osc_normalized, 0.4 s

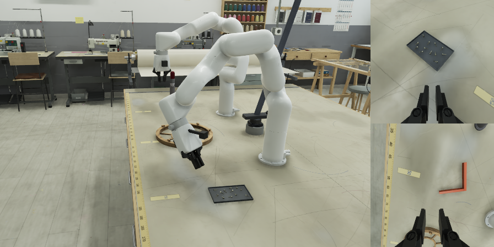R 469 -431 231, 0 0 -100, -97 -25 0, 24. L 452 448 87, -37 47 -80, 79 62 0, 12. Camera 728 1462 645, -20 -91 -35, -98 21 2

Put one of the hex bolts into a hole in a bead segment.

[0.000, 0.000, 0.000, 0.000, 0.000, 0.000, 0.46, -0.249, 0.400, -0.098, 0.250, 0.207, 0.005, 0.73]
